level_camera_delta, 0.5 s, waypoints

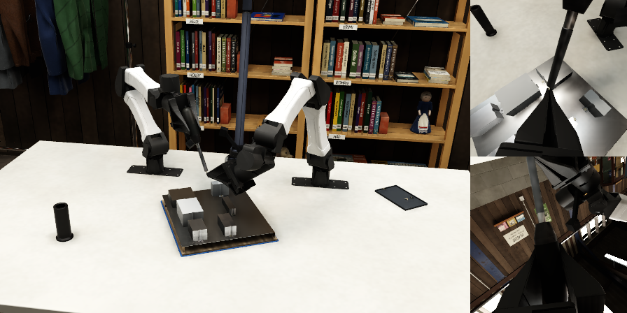R -115 528 1412, 44 -6 -90, 89 -14 44, 32. L -63 646 1361, -76 60 25, 45 20 87, 1. Camera 791, 1 40 92, 100 -2 0

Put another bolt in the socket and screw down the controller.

R499501500507517492490 L501500502496490505499
